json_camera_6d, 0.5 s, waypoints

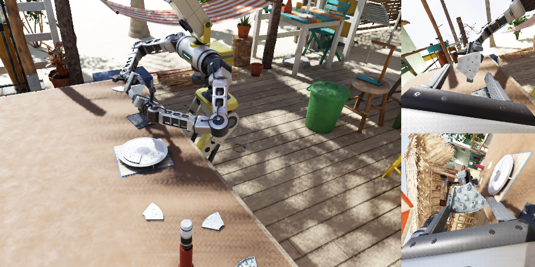R -316 -215 1541, 46 51 -72, -47 83 29, 89. L -300 -188 1486, -46 -51 73, 75 22 63, 80. Base. Camera 873, 4 -83 -55
{"right": {"position": [-0.316, -0.215, 1.541], "rotation": [-0.748, -0.211, -0.629, -0.475, 0.832, 0.285], "gripper": 0.089}, "left": {"position": [-0.300, -0.188, 1.486], "rotation": [0.476, -0.835, -0.277, 0.748, 0.218, 0.627], "gripper": 0.080}, "base": [0.000, 0.000, 0.000]}

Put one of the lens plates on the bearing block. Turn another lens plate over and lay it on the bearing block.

{"right": {"position": [-0.316, -0.215, 1.541], "rotation": [-0.748, -0.211, -0.629, -0.475, 0.833, 0.285], "gripper": 0.080}, "left": {"position": [-0.320, -0.209, 1.517], "rotation": [0.479, -0.831, -0.283, 0.747, 0.216, 0.629], "gripper": 0.080}, "base": [0.000, 0.000, 0.000]}
